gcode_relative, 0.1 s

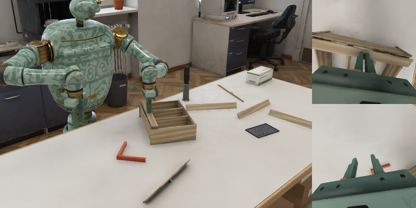R 472 -251 168, 0 1 -100, -50 87 1, 40. L 499 130 114, 0 -1 -100, -88 48 0, 7. Base. Camera 1685 -828 834, -70 59 -41, 65 76 0

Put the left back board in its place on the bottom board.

T2 G91 G1 X0.0 Y-0.1 Z-1.1 A0.0 B0.0 C0.0 S0.0
